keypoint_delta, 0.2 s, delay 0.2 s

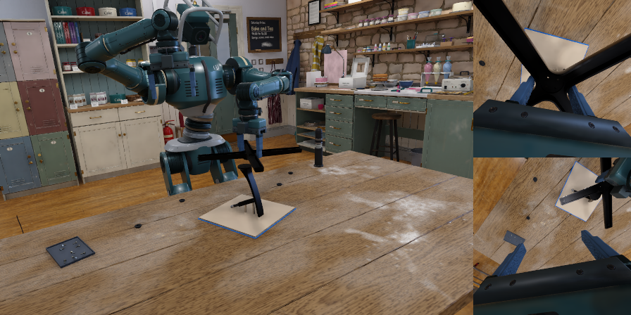R -198 75 1023, 1 100 0, 100 -1 0, 110. L 29 298 1095, -1 100 0, 78 1 -63, 65. Base. Camera 515, -2 27 96, 100 6 0

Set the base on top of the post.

R500500500 L482508480493498504509500493 B500500500
